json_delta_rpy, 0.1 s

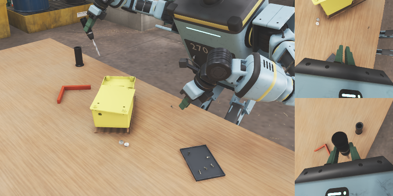R 388 -528 235, 40 -35 -85, -82 -56 -15, 33. L 500 177 154, 0 -51 -86, -100 0 0, 8. Base. Camera 1160 668 656, -61 -61 -51, -71 70 0

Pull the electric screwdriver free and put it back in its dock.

{"right": {"position": {"x": -0.5, "y": -20.4, "z": 7.6}, "rotation": {"roll": -4.4, "pitch": -1.2, "yaw": 0.6}, "grip": 0.00}, "left": {"grip": 0.08}}
